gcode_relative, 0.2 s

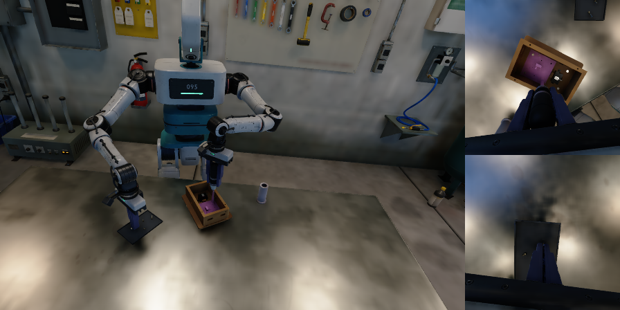R 565 -247 15, 0 0 -100, -78 -63 0, 2. L 488 72 154, -1 0 -100, -61 -79 0, 34. Base. Camera 1312 -71 855, -80 20 -56, 19 98 9

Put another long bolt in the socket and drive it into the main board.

T1 G91 G1 X0.0 Y0.0 Z0.0 A0.0 B0.0 C0.0 S0.0
T2 G91 G1 X1.2 Y0.4 Z0.1 A0.0 B0.0 C0.0 S24.2
